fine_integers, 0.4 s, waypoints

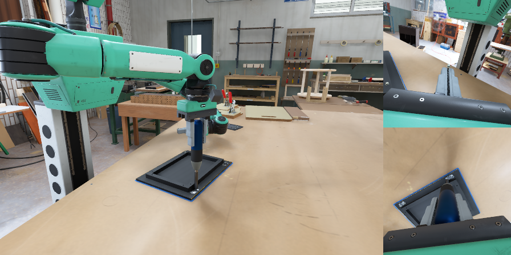R 645 -112 170, 0 0 -100, -42 -91 0, 34. L 411 205 80, -71 -71 -5, -71 71 0, 2. Base. Camera 913 -687 391, -43 86 -28, 90 44 0
64544,-11177,17013,30635,-6754,-7,3445,41053,20516,8013,6349,-15270,5989,182,0,0,0

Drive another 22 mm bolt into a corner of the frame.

64598,-11167,17770,30658,-6765,17,19,41087,20520,8002,6351,-15274,5987,174,-2,2,2
